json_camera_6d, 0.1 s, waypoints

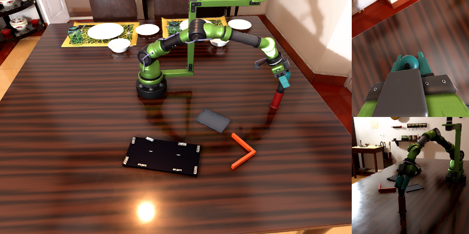R 520 -168 1180, 57 66 49, -20 69 -70, 40. Camera 865, 0 -71 -70
{"arm": {"position": [0.520, -0.168, 1.180], "rotation": [0.798, -0.297, -0.525, -0.202, 0.689, -0.696], "gripper": 0.040}}

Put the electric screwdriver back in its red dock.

{"arm": {"position": [0.519, -0.168, 1.179], "rotation": [0.797, -0.297, -0.525, -0.209, 0.680, -0.703], "gripper": 0.072}}
